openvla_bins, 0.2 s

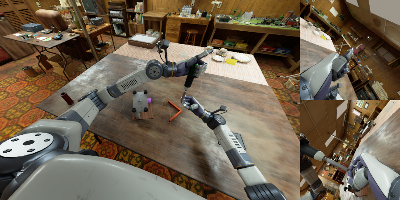R 176 8 602, -98 -13 -16, 0 -76 65, 0, tips 17 41 106, 19 55 108, 6 45 63, -10 43 56, -22 42 51. L 236 -109 402, 80 48 -36, -60 62 -50, 0, tips 66 -95 79, 22 -35 64, 5 -33 67, -11 -33 67, -28 -42 74. Base. Head 22 49. Camera 651, 0 -65 -76

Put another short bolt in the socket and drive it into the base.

128 128 128 128 128 128 0 128 128 128 128 128 128 128 128 128 128 128 128 128 128 128 128 128 128 128 128 128 0 128 128 128 128 128 128 128 128 128 128 128 128 128 128 128 128 128 128 128 128
